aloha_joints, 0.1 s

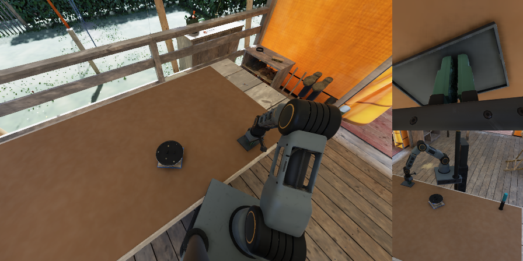R joints -8 47 102 -1 32 -36, 510 61 15, -2 -1 -100, -70 71 1, 6. Torso joints 480. Base. Head 25 56. Camera 4 197 736, 51 24 -83, 42 -91 0
[-0.139, 0.813, 1.786, -0.018, 0.556, -0.629, 0.06, 0.480, 0.000, 0.000, 0.000, 0.437, 0.977]

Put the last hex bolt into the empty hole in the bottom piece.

[-0.141, 0.796, 1.793, -0.017, 0.567, -0.627, 0.00, 0.480, 0.000, 0.000, 0.000, 0.436, 0.977]
